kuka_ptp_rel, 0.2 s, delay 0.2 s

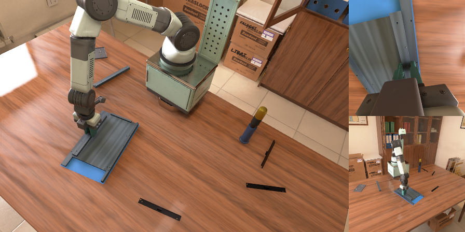R joints 28 56 16 109 -41 21 6, 432 -150 796, 0 0 -100, 24 -97 0, 20. Camera 781 397 1703, -56 -28 -78, -57 81 12

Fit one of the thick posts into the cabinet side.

PTP_REL {A1 -0.27, A2 0.30, A3 -0.19, A4 -0.18, A5 -0.02, A6 -0.17, A7 0.14}
GRIP(0.4)
